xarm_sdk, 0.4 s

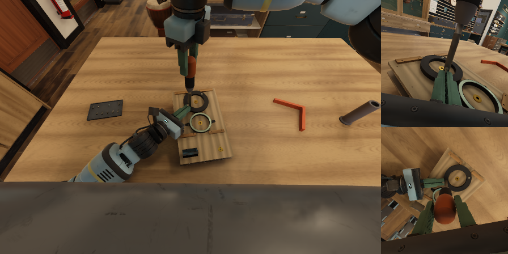R 533 11 260, 2 2 -100, 86 -50 1, 37. L 524 20 82, 77 -63 -9, -64 -77 0, 2. Base. Camera 196 1 494, 51 1 -86, 1 -100 0
right.set_servo_cartesian([533.5, 10.5, 260.2, 179.7, -1.5, 59.7])
right.set_gripper_position(287)
left.set_servo_cartesian([524.2, 20.3, 81.7, 179.2, -84.8, -38.8])
left.set_gripper_position(14)
base.move(0.0, 0.0, 0.0)

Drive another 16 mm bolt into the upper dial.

right.set_servo_cartesian([537.2, 12.4, 258.3, 180.9, -1.4, 59.7])
right.set_gripper_position(0)
left.set_servo_cartesian([523.0, 21.5, 86.8, 179.9, -84.8, -39.5])
left.set_gripper_position(0)
base.move(0.0, -0.1, 0.0)
